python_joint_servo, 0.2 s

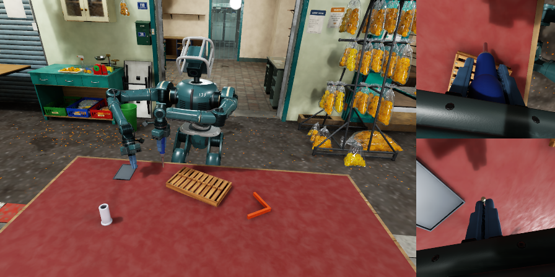R joints 97 57 -116 103 -93 41 -121, 520 -224 839, 36 32 -87, 13 91 39, 2. L joints 91 -1 -81 71 -91 98 -27, 469 -74 957, -1 -1 -100, -99 16 0, 35. Torso joints 336. Base. Camera 1544 399 1625, -87 -18 -47, -22 98 3
right.servo_j([1.701, 0.991, -2.030, 1.805, -1.628, 0.708, -2.108])
right.gripper.move(0.002)
left.servo_j([1.590, -0.015, -1.416, 1.242, -1.592, 1.711, -0.476])
left.gripper.move(0.035)
torso.move(0.336)
base.move(0.000, 0.000, 0.000)

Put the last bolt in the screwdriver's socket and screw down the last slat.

right.servo_j([1.657, 1.000, -2.007, 1.815, -1.548, 0.642, -1.912])
right.gripper.move(0.000)
left.servo_j([1.585, -0.013, -1.419, 1.246, -1.596, 1.707, -0.475])
left.gripper.move(0.000)
torso.move(0.340)
